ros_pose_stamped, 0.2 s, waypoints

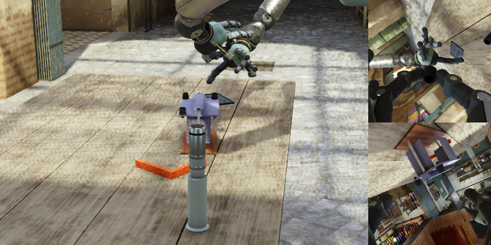R 438 -201 161, 25 89 -38, -81 41 41, 95, tips 0 -59 145, 23 103 129, 0 54 147, -23 102 130. L 418 -24 272, -25 -87 -43, 67 17 -72, 12, tips 0 16 144, 23 -77 145, 0 -14 147, -23 -78 145. Camera 193 1647 568, 19 -94 -29, -98 -20 -1
right_pose: {position: {x: 0.4382, y: -0.2009, z: 0.1605}, orientation: {x: -0.336, y: 0.761, z: 0.427, w: 0.354}}
right_gripper: {position: 0.0951}
right_thumb: {thumb_x: 0.0000, thumb_y: -0.0589, thumb_z: 0.1450}
right_index: {index_x: 0.0230, index_y: 0.1025, index_z: 0.1290}
right_middle: {middle_x: 0.0000, middle_y: 0.0539, middle_z: 0.1466}
right_ring: {ring_x: -0.0230, ring_y: 0.1021, ring_z: 0.1295}
left_pose: {position: {x: 0.4176, y: -0.0236, z: 0.2717}, orientation: {x: 0.376, y: 0.757, z: -0.525, w: 0.098}}
left_gripper: {position: 0.0123}
left_thumb: {thumb_x: 0.0000, thumb_y: 0.0162, thumb_z: 0.1440}
left_index: {index_x: 0.0230, index_y: -0.0774, index_z: 0.1452}
left_middle: {middle_x: 0.0000, middle_y: -0.0138, middle_z: 0.1466}
left_ring: {ring_x: -0.0230, ring_y: -0.0775, ring_z: 0.1452}

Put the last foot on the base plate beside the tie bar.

right_pose: {position: {x: 0.4613, y: -0.2648, z: 0.1338}, orientation: {x: -0.229, y: 0.874, z: 0.369, w: 0.219}}
right_gripper: {position: 0.0684}
right_thumb: {thumb_x: 0.0000, thumb_y: -0.0481, thumb_z: 0.1451}
right_index: {index_x: 0.0230, index_y: 0.1025, index_z: 0.1289}
right_middle: {middle_x: 0.0000, middle_y: 0.0362, middle_z: 0.1365}
right_ring: {ring_x: -0.0230, ring_y: 0.1014, ring_z: 0.1301}
left_pose: {position: {x: 0.4191, y: 0.0121, z: 0.2872}, orientation: {x: 0.628, y: 0.686, z: -0.332, w: 0.159}}
left_gripper: {position: 0.0001}
left_thumb: {thumb_x: 0.0000, thumb_y: 0.0077, thumb_z: 0.1404}
left_index: {index_x: 0.0230, index_y: -0.0782, index_z: 0.1451}
left_middle: {middle_x: 0.0000, middle_y: 0.0005, middle_z: 0.1409}
left_ring: {ring_x: -0.0230, ring_y: -0.0780, ring_z: 0.1453}
